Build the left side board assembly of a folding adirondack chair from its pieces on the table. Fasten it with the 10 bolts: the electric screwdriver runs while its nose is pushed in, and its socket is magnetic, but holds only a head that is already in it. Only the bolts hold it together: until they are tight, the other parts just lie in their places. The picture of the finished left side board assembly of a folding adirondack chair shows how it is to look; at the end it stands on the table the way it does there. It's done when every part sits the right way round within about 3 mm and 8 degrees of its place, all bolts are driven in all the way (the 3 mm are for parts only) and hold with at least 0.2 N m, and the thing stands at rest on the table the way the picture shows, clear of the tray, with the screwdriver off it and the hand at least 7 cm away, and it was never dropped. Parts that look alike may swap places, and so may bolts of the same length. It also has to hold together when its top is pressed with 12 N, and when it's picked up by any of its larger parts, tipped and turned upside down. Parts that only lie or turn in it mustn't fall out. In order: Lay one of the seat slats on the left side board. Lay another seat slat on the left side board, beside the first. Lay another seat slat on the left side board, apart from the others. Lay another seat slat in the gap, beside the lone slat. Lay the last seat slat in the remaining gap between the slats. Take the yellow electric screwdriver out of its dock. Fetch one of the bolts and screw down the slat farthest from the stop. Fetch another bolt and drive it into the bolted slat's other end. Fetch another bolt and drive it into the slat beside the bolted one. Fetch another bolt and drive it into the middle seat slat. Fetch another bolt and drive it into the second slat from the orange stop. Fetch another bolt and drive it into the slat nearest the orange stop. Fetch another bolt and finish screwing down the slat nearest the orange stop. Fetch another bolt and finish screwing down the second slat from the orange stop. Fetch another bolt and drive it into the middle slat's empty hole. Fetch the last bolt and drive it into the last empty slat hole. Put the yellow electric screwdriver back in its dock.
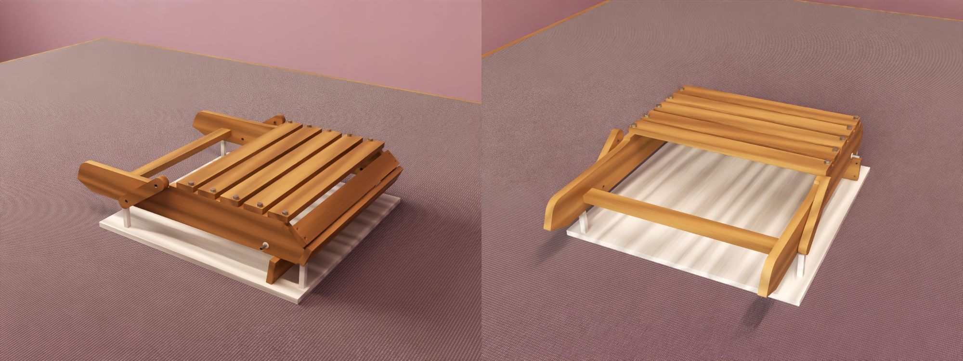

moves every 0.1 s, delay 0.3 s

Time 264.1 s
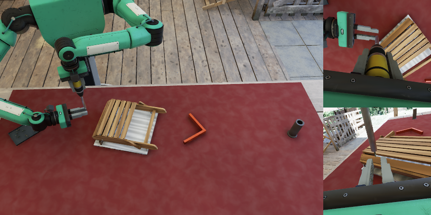C550 R414754456592510537537501407016e278731468 L414716456500600500593500537034e494674502

R532497495492499518500 L537504535
R536501493491500521500e541451459 L535509533
R534505492491501521500 L530512530
R527511493493501518500 L523511524
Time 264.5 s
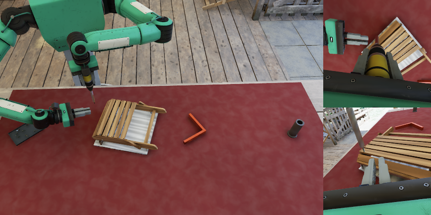C550 R420753455590522537538501407007e283725461 L425717467500600500593500537034e507676510

R518515495495500513500 L516509517
R509513497497500507500 L508507510
R503510499 L503505504
R500506501
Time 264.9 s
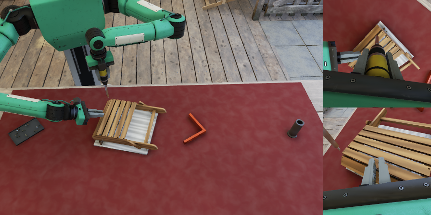C550 R435756452579552532537501407007e302706446 L439722479500600500593500537034e520679522

R500503502
L500498501
hold
hold
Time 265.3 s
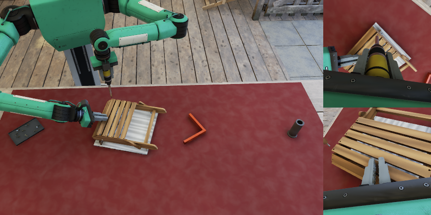C550 R438761450576557531537501407007e307704444 L441725481500600500593500537034e522681525

hold
hold
hold
hold
